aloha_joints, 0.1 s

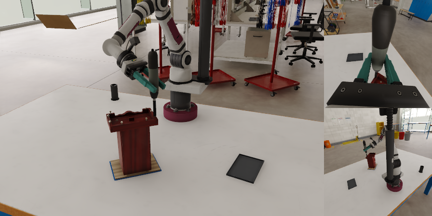R joints 18 24 101 45 90 31, 453 86 316, 31 86 -40, 94 -34 0, 32. Camera 1274 463 649, -83 -37 -41, -40 92 -2
[0.317, 0.424, 1.760, 0.779, 1.564, 0.550, 0.40]

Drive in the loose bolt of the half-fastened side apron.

[0.314, 0.428, 1.768, 0.784, 1.553, 0.543, 0.00]
